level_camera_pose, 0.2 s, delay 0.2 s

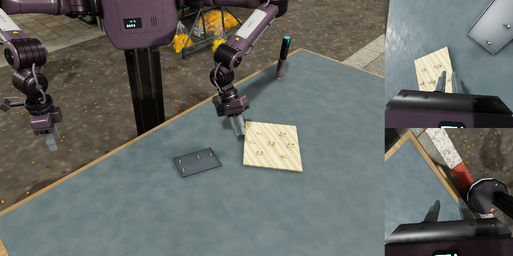R -425 616 687, 0 100 0, -23 0 97, 44. L 167 701 830, 33 83 -45, -75 52 42, 13. Base. Camera 772, 0 64 77, 100 1 0
R394654422500600500477500597044 L542675457533583455425552542013 B500500500

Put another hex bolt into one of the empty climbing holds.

L527675453532573439410544506013
